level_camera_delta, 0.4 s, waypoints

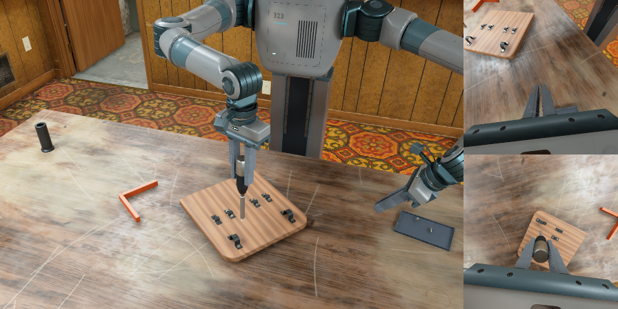R 18 630 814, 1 100 1, -76 0 65, 31. L 406 785 871, -49 81 33, 56 1 83, 7. Base. Camera 857, -1 57 82, 100 1 0

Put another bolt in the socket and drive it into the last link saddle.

R468522490500500501491 L580500470465557467501 B500500500
